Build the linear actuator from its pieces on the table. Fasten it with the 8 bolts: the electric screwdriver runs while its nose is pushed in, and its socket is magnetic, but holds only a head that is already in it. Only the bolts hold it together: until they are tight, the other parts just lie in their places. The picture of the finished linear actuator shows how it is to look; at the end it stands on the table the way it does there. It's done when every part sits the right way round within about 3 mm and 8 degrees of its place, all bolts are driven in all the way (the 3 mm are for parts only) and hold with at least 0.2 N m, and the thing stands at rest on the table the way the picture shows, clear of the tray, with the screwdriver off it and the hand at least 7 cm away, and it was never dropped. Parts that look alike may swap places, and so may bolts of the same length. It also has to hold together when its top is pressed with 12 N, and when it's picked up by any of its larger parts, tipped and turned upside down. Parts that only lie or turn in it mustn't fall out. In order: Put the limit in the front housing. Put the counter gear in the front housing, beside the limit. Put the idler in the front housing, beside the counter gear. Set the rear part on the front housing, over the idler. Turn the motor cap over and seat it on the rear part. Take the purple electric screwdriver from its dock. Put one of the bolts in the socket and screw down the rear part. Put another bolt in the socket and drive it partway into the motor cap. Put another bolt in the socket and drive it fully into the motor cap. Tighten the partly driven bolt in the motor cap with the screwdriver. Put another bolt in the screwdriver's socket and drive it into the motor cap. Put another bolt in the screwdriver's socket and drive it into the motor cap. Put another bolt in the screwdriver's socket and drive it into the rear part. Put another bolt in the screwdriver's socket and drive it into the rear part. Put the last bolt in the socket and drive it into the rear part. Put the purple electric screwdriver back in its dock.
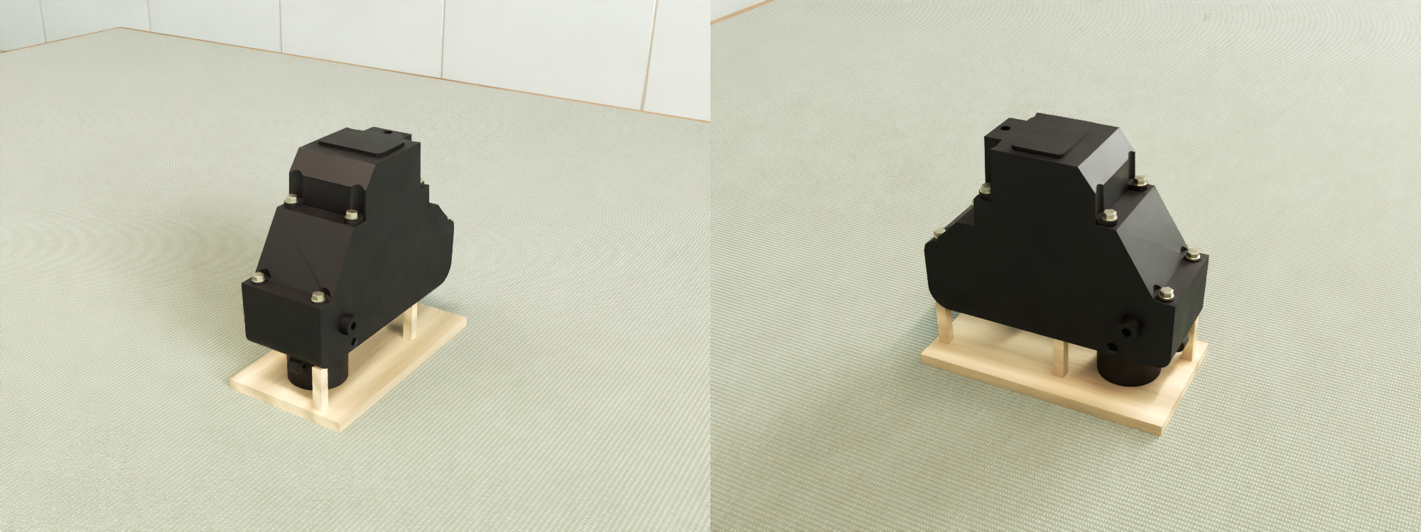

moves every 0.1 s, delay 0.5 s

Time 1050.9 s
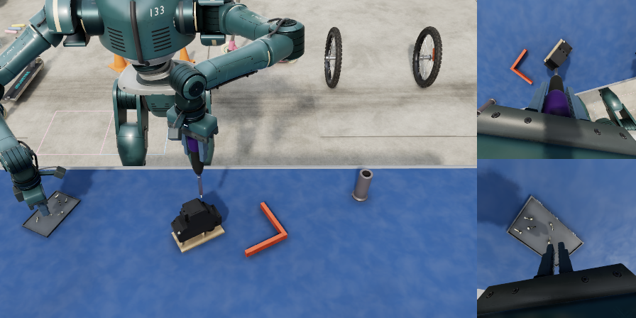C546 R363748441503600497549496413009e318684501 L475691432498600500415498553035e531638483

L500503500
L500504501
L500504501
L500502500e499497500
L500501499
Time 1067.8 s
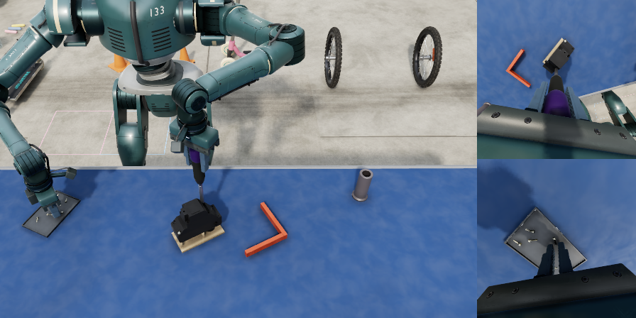C546 R368755444503600497556496417009e320687501 L476700432498600501415498553035e531641483

hold
R500501500500500500497
hold
hold
hold
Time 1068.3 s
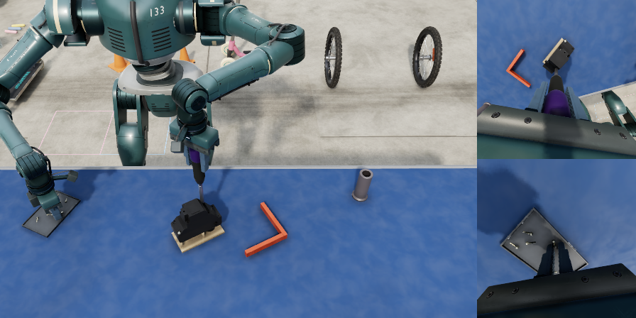C546 R368757444503600497556496417009e321688501 L476700432498600500415498553035e531641483

hold
hold
hold
hold
hold
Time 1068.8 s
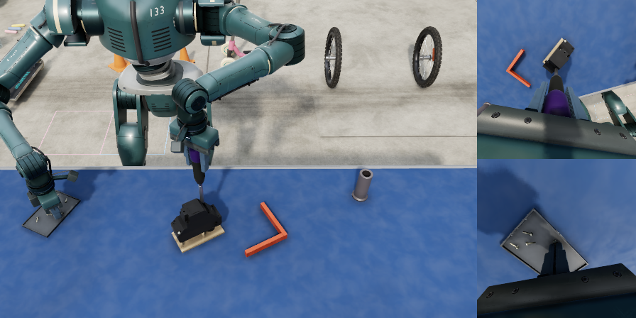C546 R368757444503600497556496417002e321688501 L476700432498600500415498553035e531641483

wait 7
R500500500 L501501500500499499500
R500495500 L500488500500497499500
R500489500 L500476499500495499500
R500484500 L500478500
R500485500 L500491500500499500500
R500491499
hold
L499499501
hold
hold
